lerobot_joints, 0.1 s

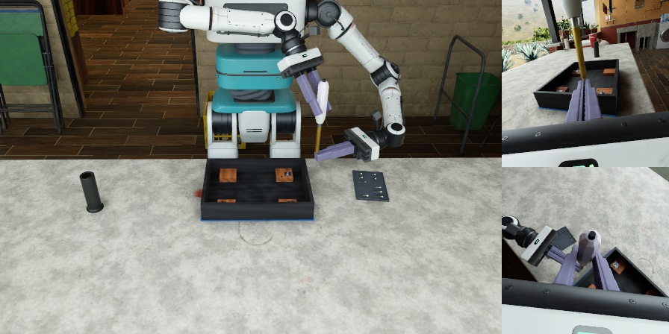R joints 103 1 -95 99 -115 64 -112, 463 180 256, 49 41 -77, 64 -77 0, 28. L joints 6 48 -21 84 139 -62 78, 457 188 98, 31 -95 -10, -95 -31 0, 1. Torso joints 353. Base. Camera 1538 -31 781, -83 1 -56, 1 100 0
{"right_j1.pos": 102.8, "right_j2.pos": 0.8, "right_j3.pos": -94.8, "right_j4.pos": 99.1, "right_j5.pos": -114.9, "right_j6.pos": 64.2, "right_j7.pos": -112.1, "right_grip.pos": 22, "left_j1.pos": 6.1, "left_j2.pos": 48.3, "left_j3.pos": -21.4, "left_j4.pos": 84.4, "left_j5.pos": 139.2, "left_j6.pos": -61.5, "left_j7.pos": 77.8, "left_grip.pos": 1, "t1.pos": 353.2, "forward.pos": 0.0, "left.pos": 0.0, "turn_left.pos": 0.0}

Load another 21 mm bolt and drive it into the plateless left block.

{"right_j1.pos": 103.7, "right_j2.pos": -3.2, "right_j3.pos": -95.2, "right_j4.pos": 97.6, "right_j5.pos": -116.4, "right_j6.pos": 69.9, "right_j7.pos": -102.3, "right_grip.pos": 0, "left_j1.pos": -2.8, "left_j2.pos": 49.7, "left_j3.pos": -17.9, "left_j4.pos": 92.9, "left_j5.pos": 142.1, "left_j6.pos": -49.5, "left_j7.pos": 76.1, "left_grip.pos": 0, "t1.pos": 353.8, "forward.pos": 0.0, "left.pos": 0.0, "turn_left.pos": 0.0}
